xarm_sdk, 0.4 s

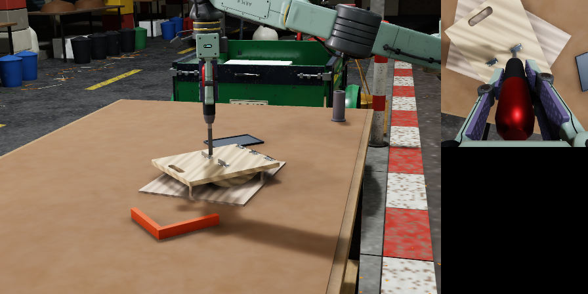R 806 150 198, -1 0 -100, 31 -95 0, 29. Base. Camera 386 1511 483, 27 -92 -28, -96 -27 -2
arm.set_servo_cartesian([806.0, 150.2, 197.8, 180.0, 0.4, 18.1])
arm.set_gripper_position(209)
base.move(0.0, 0.0, 0.0)

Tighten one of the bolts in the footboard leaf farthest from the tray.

arm.set_servo_cartesian([805.4, 150.8, 195.8, 180.0, 0.4, 18.1])
arm.set_gripper_position(104)
